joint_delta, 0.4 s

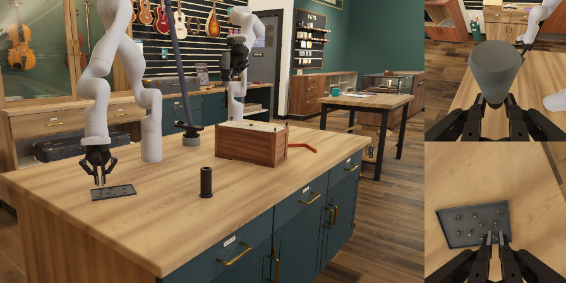R joints -66 35 0 112 0 33 31, 231 -709 56, 0 -1 -100, -57 -82 1, 10. L joints 51 20 8 84 -48 43 -115, 409 -222 402, 11 -75 -65, -99 -13 -1, 30. Camera 1226 -1304 464, -62 75 -24, 77 64 1

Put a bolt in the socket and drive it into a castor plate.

R501506500503500490499501 L500500500500500501500470
